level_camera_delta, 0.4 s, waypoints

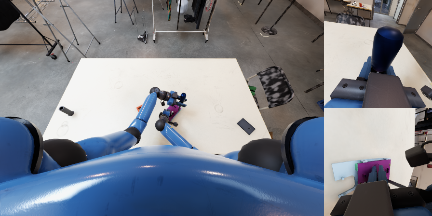R 50 788 366, 24 65 72, 22 -76 61, 8. L 161 675 383, 93 34 -16, -17 0 -99, 35. Base. Head 0 63. Camera 822, 0 89 45, 100 0 0

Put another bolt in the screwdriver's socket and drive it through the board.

R500504500500500499502 L500505501499500500465 B501501500 E501500
